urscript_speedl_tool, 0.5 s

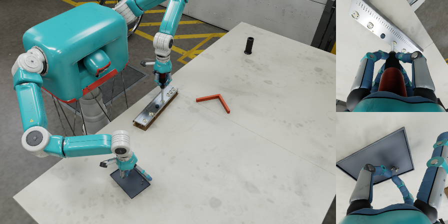R -153 1068 746, 6 99 12, 45 -14 88, 4, tips 0 -9 111, 97 0 108, 0 9 111, -96 0 108. L -23 923 1144, -2 100 -2, -78 -1 63, 22, tips 0 19 121, 18 0 122, 0 -17 121, -18 0 121. Base. Camera 1091, 0 70 71, 100 0 0

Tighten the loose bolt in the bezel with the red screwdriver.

speedl(in_tool([0.000, 0.000, 0.000, 0.00, 0.00, 0.00]), a=5) # right
rq_move(246) # right
set_thumb([0.000, 0.000, 0.000]) # right
set_index([0.000, 0.000, 0.000]) # right
set_middle([0.000, 0.000, 0.000]) # right
set_ring([0.000, 0.000, 0.000]) # right
speedl(in_tool([-0.004, 0.001, 0.010, 0.00, 0.00, 0.00]), a=5) # left
rq_move(240) # left
set_thumb([0.000, 0.000, 0.000]) # left
set_index([0.000, 0.000, 0.000]) # left
set_middle([0.000, 0.000, 0.000]) # left
set_ring([0.000, 0.000, 0.000]) # left
set_base([0.000, 0.000, 0.000])
